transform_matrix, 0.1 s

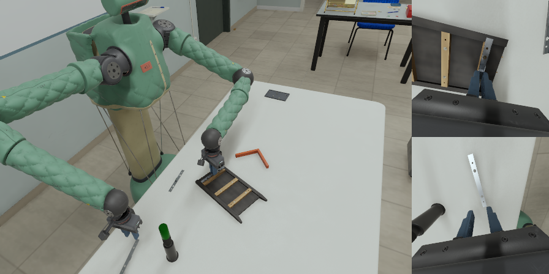R 512 -723 96, -1 2 -100, -98 -18 0, 29. L 636 -278 54, -1 -1 -100, -93 38 1, 7. Camera 1070 -1028 1011, -40 65 -65, 88 46 -8
right matrix: 0.176 -0.984 -0.007 0.512 -0.984 -0.176 0.021 -0.723 -0.022 0.003 -1.000 0.096; gripper: 0.029
left matrix: -0.379 -0.926 -0.009 0.636 -0.926 0.379 -0.005 -0.278 0.008 0.006 -1.000 0.054; gripper: 0.007

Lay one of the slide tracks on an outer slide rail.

right matrix: 0.219 -0.976 -0.003 0.510 -0.976 -0.219 0.004 -0.739 -0.005 0.002 -1.000 0.073
left matrix: -0.379 -0.925 -0.009 0.636 -0.925 0.379 -0.005 -0.278 0.008 0.006 -1.000 0.054; gripper: 0.000
